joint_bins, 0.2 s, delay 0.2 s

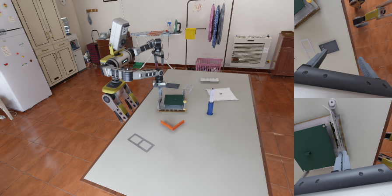R joints 94 26 -104 86 -85 78 -45, 485 -101 108, 0 0 -100, -97 -25 1, 1. L joints 100 57 -77 117 -75 106 -58, 367 230 272, -1 0 -100, -87 50 1, 97. Torso joints 365. Base. Camera 960 -1332 873, -38 77 -52, 92 39 -9

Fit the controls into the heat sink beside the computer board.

127 128 127 127 127 127 128 0 128 128 128 128 128 128 128 225 128 128 128 128
